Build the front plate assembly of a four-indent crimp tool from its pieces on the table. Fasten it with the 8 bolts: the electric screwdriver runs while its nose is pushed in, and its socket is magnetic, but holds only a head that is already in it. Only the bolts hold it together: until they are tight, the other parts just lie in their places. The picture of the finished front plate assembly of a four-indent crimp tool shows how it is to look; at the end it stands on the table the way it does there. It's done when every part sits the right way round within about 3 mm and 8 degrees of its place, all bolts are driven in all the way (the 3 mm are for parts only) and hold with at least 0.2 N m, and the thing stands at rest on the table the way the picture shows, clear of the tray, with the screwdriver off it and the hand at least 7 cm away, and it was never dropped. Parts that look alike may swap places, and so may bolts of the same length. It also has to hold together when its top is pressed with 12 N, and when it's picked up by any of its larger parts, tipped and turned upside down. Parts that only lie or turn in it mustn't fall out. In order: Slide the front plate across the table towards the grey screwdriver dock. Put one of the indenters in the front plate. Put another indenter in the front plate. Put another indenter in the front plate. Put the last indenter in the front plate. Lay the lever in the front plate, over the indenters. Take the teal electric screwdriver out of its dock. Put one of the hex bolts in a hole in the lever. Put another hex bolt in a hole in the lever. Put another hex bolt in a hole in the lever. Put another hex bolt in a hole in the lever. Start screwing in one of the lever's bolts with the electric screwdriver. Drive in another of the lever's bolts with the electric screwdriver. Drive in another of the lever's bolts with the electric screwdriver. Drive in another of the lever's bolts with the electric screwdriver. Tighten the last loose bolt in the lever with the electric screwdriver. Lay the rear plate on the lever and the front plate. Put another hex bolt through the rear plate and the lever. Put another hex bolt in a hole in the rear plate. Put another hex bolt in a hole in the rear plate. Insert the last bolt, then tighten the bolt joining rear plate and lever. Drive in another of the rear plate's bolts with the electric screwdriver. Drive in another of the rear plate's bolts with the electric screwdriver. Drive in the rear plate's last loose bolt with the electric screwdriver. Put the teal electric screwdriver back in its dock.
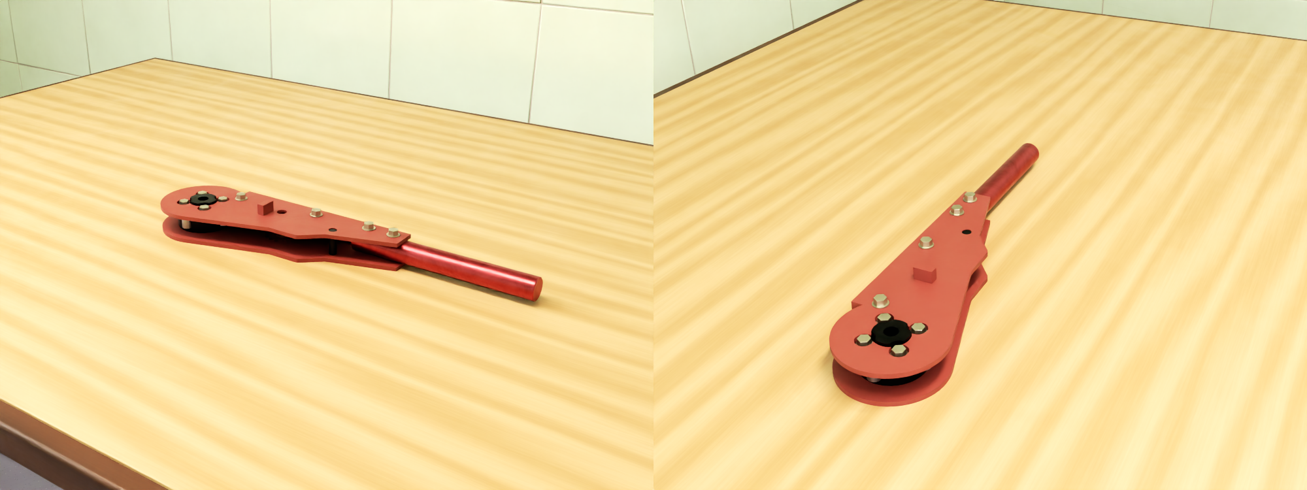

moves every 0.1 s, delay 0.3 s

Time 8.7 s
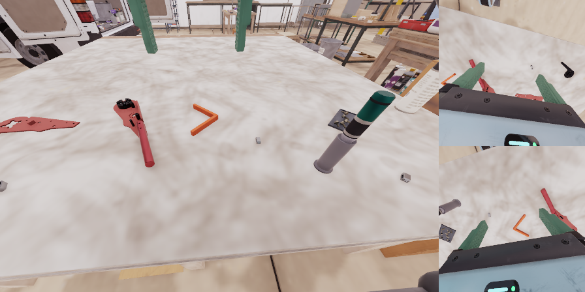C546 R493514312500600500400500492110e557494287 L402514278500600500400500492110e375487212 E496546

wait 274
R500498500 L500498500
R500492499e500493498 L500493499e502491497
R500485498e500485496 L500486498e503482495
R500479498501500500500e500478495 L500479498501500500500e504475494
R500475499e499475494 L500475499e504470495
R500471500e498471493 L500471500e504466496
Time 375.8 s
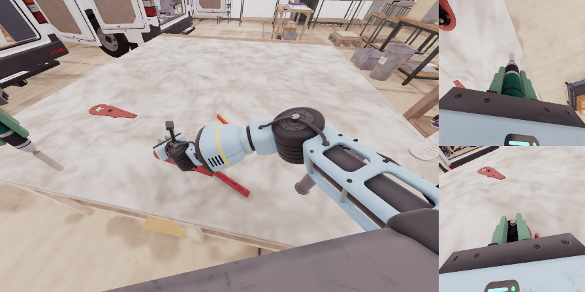C548 R443609356441540570576498565020e545555308 L377564313500600499426500433030e366530240 E490549

R528493499479512515500
R536500498475516519500
R538502498475517519500
R537503498475518519500e537510500
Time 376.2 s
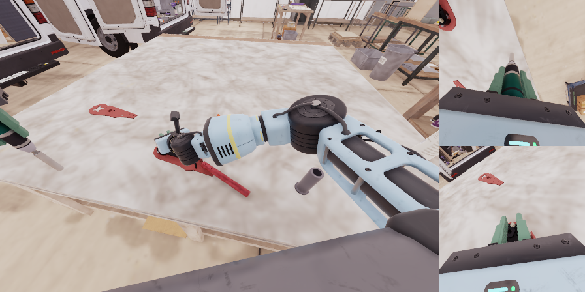C548 R449602355443544569580513558020e551551310 L377564313500600499426500433030e366530240 E490549

R536502500475519519500
R536502500475520518500
R537502499475520517500
R537502498476521517500
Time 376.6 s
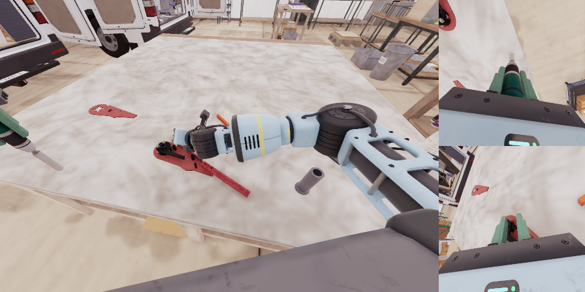C548 R465602354446553565581553523020e568555311 L377564313500600499426500433030e366530239 E490549

R537502497477522517500
R537502497477523516500
R537501498477524515500
R537501499478524515500e526503490
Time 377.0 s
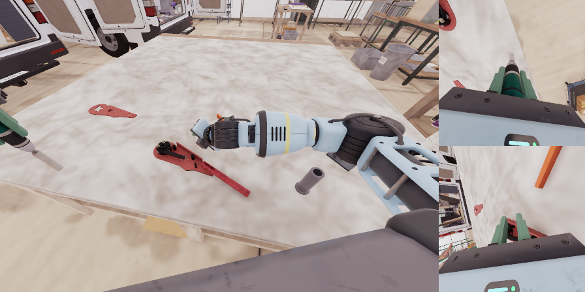C548 R481603353450563560564573476020e582559308 L377564313500600499426500433030e366530240 E490549

R537502499478525514503
R536502498479526514500
R535502497479527513496
R536501497480527512500
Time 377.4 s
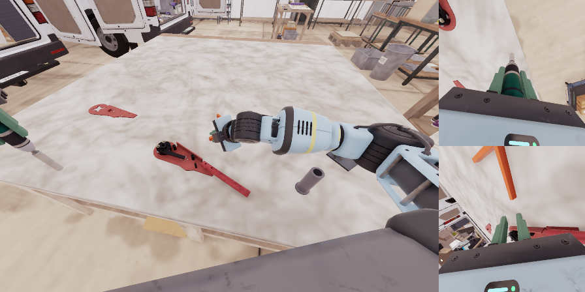C548 R497603352455571554530569434020e595563303 L377564313500600499426500433030e366530240 E490549

R537501497480528512500
R538502497481529512500
R538501498481529511500e521496487
R539501498481530510500
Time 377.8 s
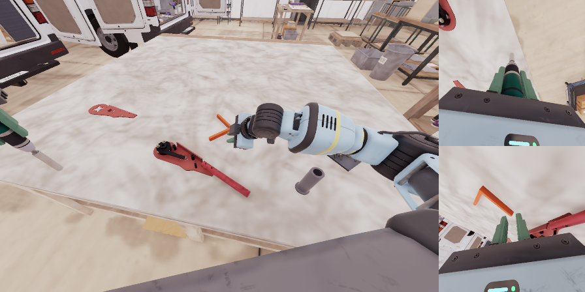C548 R513603351461579548486546412019e605565298 L377564313500600499426500433030e366530240 E490549

R538501499482531509500
R538503499483531508500
R538501499484531508500
R538501498484532508500
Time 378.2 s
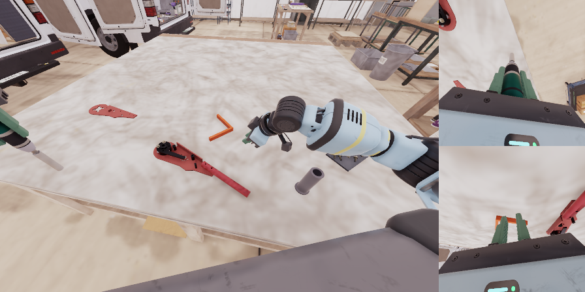C548 R529604350467586540442515420019e614564292 L377564313500600499426500433030e366530240 E490549

R537501498485532507500
R537500497485533506500e514492490
R538501496486533505500
R538501497487533504500
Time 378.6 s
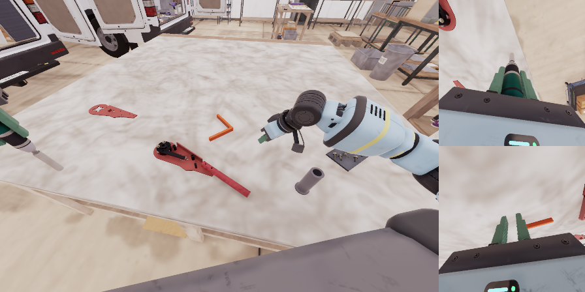C548 R546605350474591532411490455019e621563287 L377564313500600499426500433030e366530240 E490549

R538501497487534504500
R538500498488534503500
R538500498488534502500
R537500498489535501500
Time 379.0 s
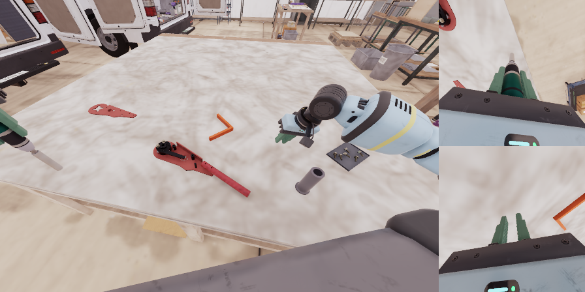C548 R562605348481595525402479506019e627560282 L377563313500600499426500433030e366530240 E490549

R538501498490535500500
R537500498491535500500e507492493
R538499498491535499500
R538499498492536499500
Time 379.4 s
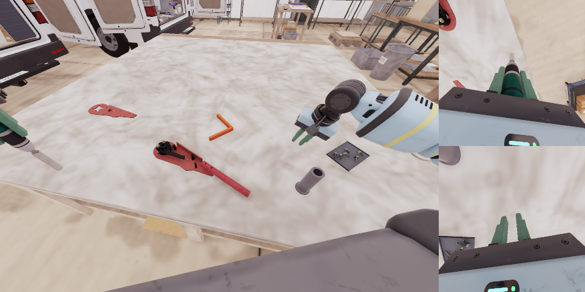C548 R579605347489598516420481557019e631558278 L377563313500600499426500433030e366530239 E490549

R537501498492536498500
R538501498493535496500
R538500498494535495500
R538500497495536495500
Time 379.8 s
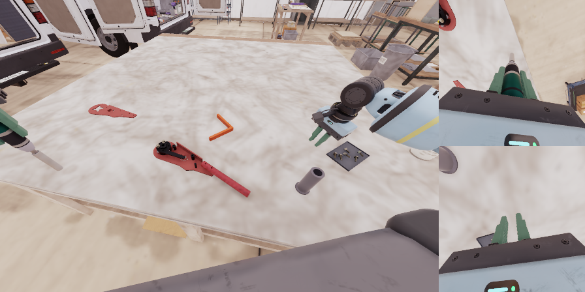C548 R595605346495600507461492592019e634555275 L377564313500600499426500433030e366530239 E490549

R538501497495536495503
R538500497496535493500
R537499497496535492500e500495502
R534500498497534492500
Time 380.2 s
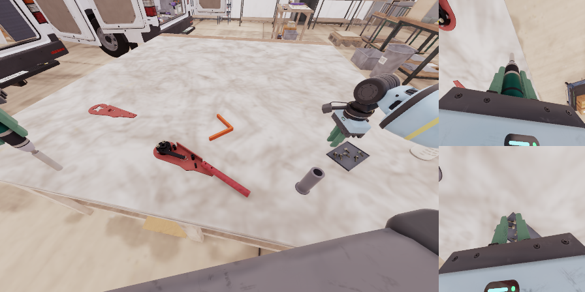C548 R614605345504600497520502598019e635555274 L377564313500600499426500433030e366530240 E490549

R531502499498532492503
R523511498499522494496
R514520498500512496500
R507522498500505498500
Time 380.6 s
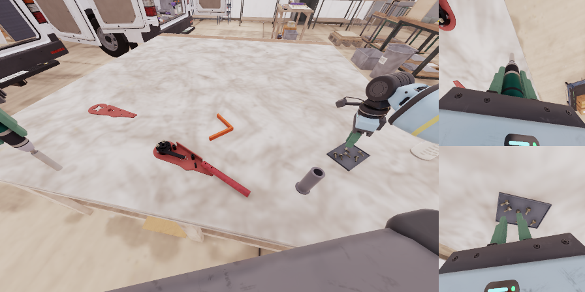C548 R627605344510599489561503579022e635553274 L377563313500600499426500433030e366529239 E490549

R502519499
R500512500
R500505500
hold
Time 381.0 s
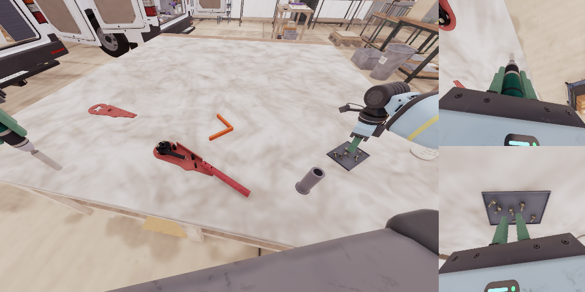C548 R633612343513598486574500567018e634555274 L377563313500600499426500433030e366529239 E490549

hold
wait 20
R500505500500498500500
R500511500500495500500
R500513499
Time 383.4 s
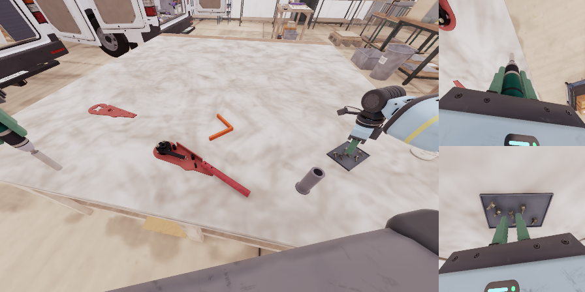C548 R633614343513598486574500567018e634556274 L377563313500600499426500433030e366529239 E490549

R500511499
R500507500
R500502500
hold
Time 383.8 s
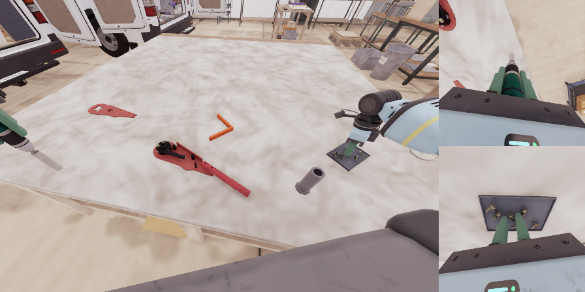C548 R633618343514598487571500571018e634557274 L377563313500600499426500433030e366529239 E490549

hold
hold
R500500500500499500483
hold
hold
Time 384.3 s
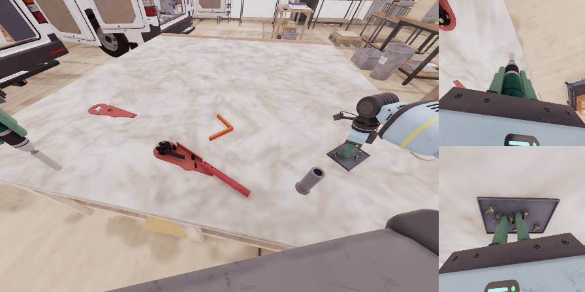C548 R632620343514598487571500571018e633558274 L377563313500600499426500433030e366529239 E490549

hold
hold
hold
hold
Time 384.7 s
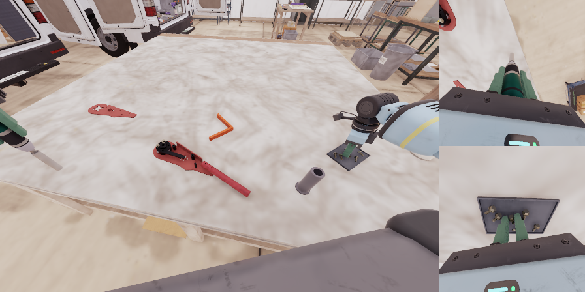C548 R632620343514598487570500571014e633558274 L377563313500600499426500433030e366529239 E490549

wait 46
R500498500
R500489500
R500477500
R494467500500498501500
R487465501500493502500
R479475501501481505500e502490499
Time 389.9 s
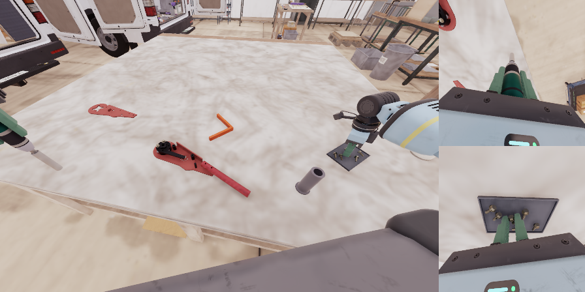C548 R632618343514598487570500571014e634557274 L377563313500600499426500433030e366529239 E490549

R472488500501471507500
R467496500502466508500
R463500501503465508500
R461500501504464507500
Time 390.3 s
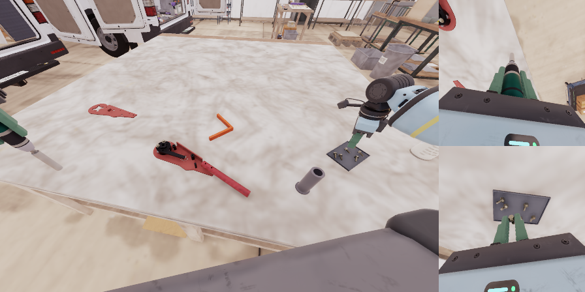C548 R627605344512599490560501580014e635554274 L377564313500600499426500433030e366530240 E490549

R461500500504464506500
R461500500505464505500
R461500501506465505500
R462501500506465504500e498500503
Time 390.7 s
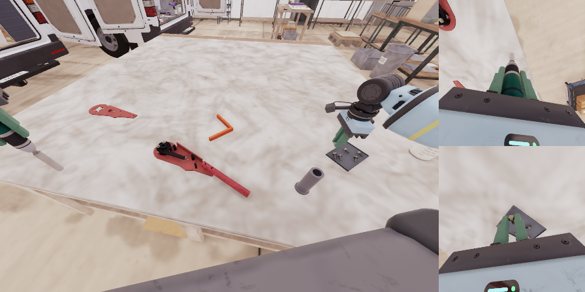C548 R612605344504600498511501599014e635555273 L377564313500600499426500433030e366530240 E490549

R463501500507465502500
R463500501508465501500
R463500500508465501500
R463500501509464501500
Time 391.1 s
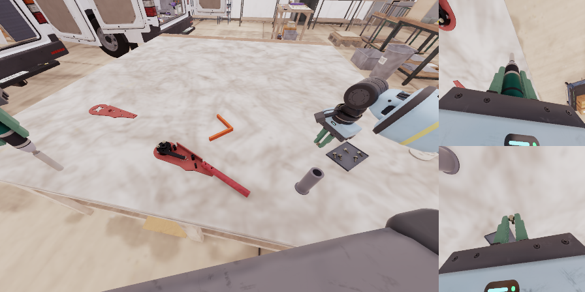C548 R595605345497600507459492591014e634556274 L377564313500600499426500433030e366530240 E490549

R463500502510465500500
R463500501510466499500
R463500500511466498500e492503509
R462500500512465497500
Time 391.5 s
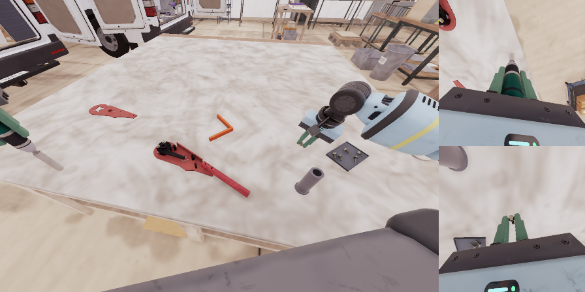C548 R578605345489598516419482555014e632558276 L377564313500600499426500433030e366530240 E490549

R462499501512466496500
R462499501513467496500
R462498501514467495500
R462498501514467494500
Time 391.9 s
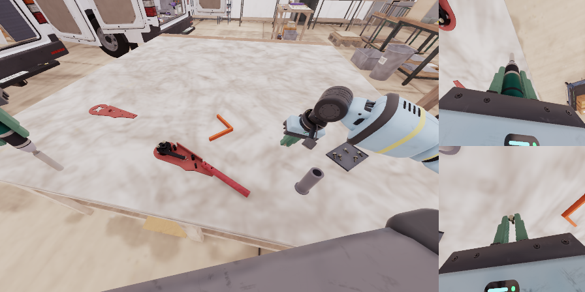C548 R562605345482595525402480504014e629560280 L377564313500600499426500433030e366530240 E490549

R463498501515467493500e486503514
R463499501516468493500
R463499501516469492500
R462499500516469491500
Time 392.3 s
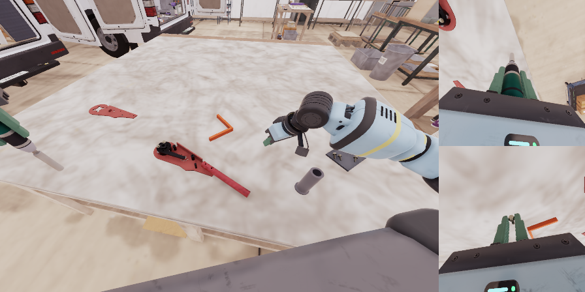C548 R545604346475591533412492454014e623563285 L377564313500600499426500433030e366530240 E490549

R462500500517469491500
R462499500518470490500
R462498500519471490500e480499514
R462498500519471489500
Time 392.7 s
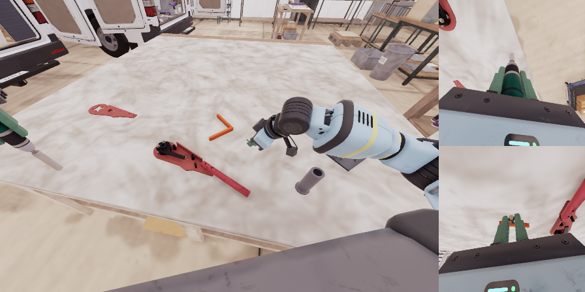C548 R529603346468586540444517419014e616564291 L377564313500600499426500433030e366530240 E490549

R463499500519472488500
R463499500520473488500
R463498500521473487500
R463498500521474486500
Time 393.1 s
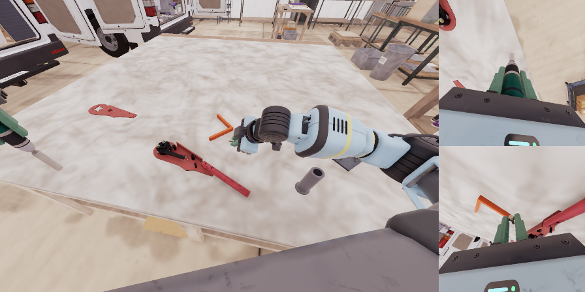C548 R512603346462579548488547413014e607564297 L377564313500600499426500433030e366530240 E490549

R463498500522475486500
R463498500522475486500e473491512
R463498500522476485500
R463498501523477484500
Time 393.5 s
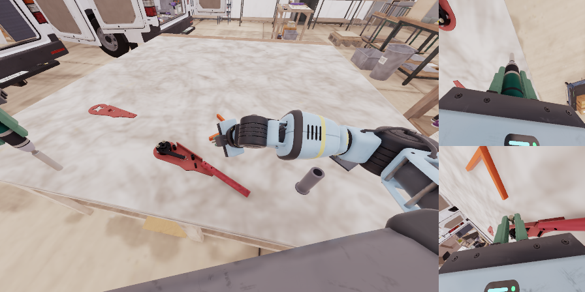C548 R496603346456572554532569435014e596564303 L377564313500600499426500433030e366530240 E490549

R463498500523478484500
R464498500524479483500
R464498499524479483500
R463499499524480482500
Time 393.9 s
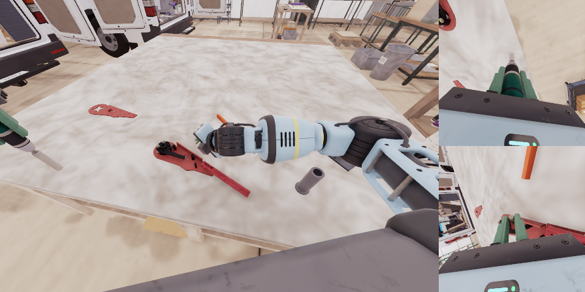C548 R478602346450562561568571483014e580559308 L377564313500600499426500433030e366530240 E490549

R463498500525481482500
R463498500526482482500e460484501
R464498499525483482500
R468499498523486483500
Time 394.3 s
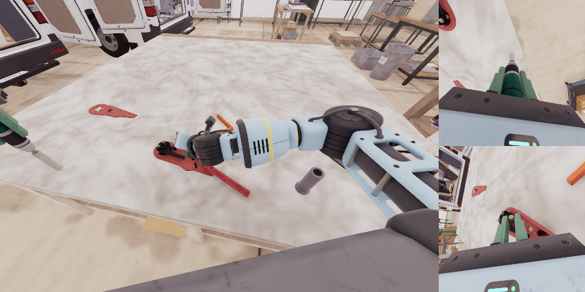C548 R464602346446554565582552524014e569556310 L377564313500600499426500433030e366530240 E490549

R475503499520489485500
R483510500513493490500
R490516500505496496500
R496519499501498499500
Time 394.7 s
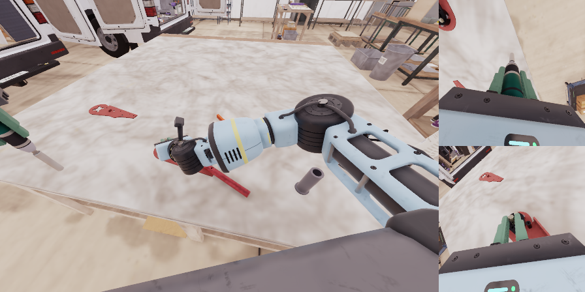C548 R449602346443544569580514558014e552550310 L377564313500600499426500433030e366530240 E490549

R499517499
R500511500
hold
hold
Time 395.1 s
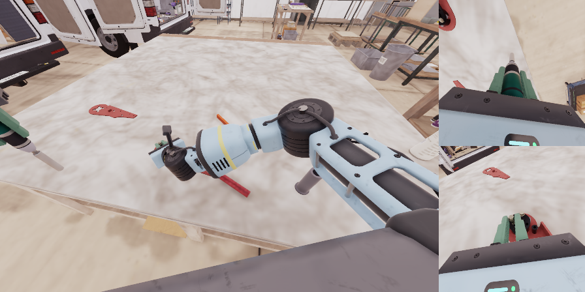C548 R443608346441541570576499565014e546553309 L377564313500600499426500433030e366530240 E490549

hold
hold
hold
hold
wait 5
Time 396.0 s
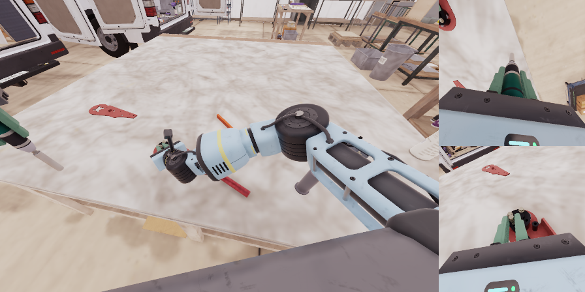C548 R443610346441541570576499564014e545555308 L377564313500600499426500433030e366530240 E490549

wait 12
R501501499
R502502499
R501503499
R500503500
R500503500
hold
R500501500
